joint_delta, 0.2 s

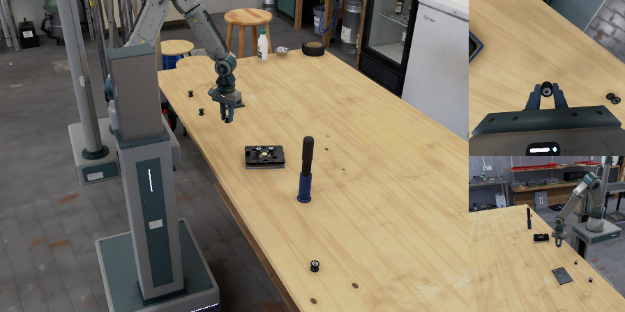R joints 51 35 -40 129 47 31 105, 88 -382 69, 0 -1 -100, 80 59 0, 23. Torso joints 496. Base. Camera -1564 210 1006, 79 -30 -54, -36 -93 -1

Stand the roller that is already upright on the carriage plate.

R546496461492492528501477 B500500500
